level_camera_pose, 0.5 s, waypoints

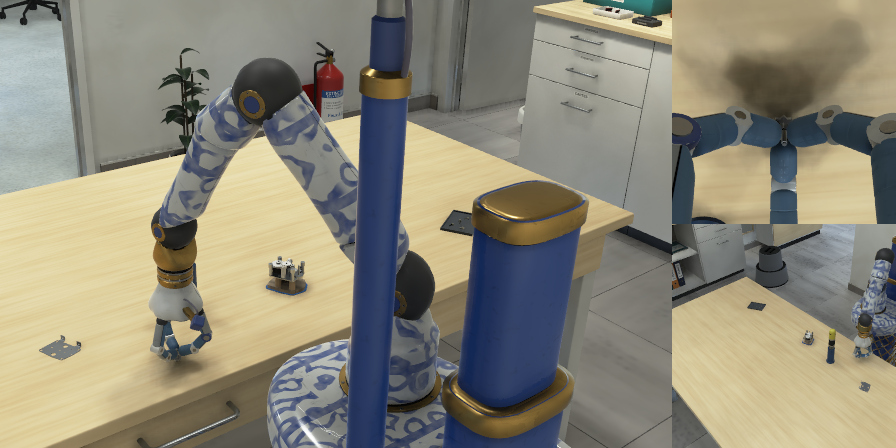R -255 868 1262, -4 100 0, -100 -4 -5, 6, tips 0 -11 133, 10 5 133, -9 5 133. Base. Camera 884, 1 43 90, 100 -3 0
R436717566496600500400496495006t500500500i500500500m500500500 B500500500

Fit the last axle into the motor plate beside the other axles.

R436715566506600504407504535006
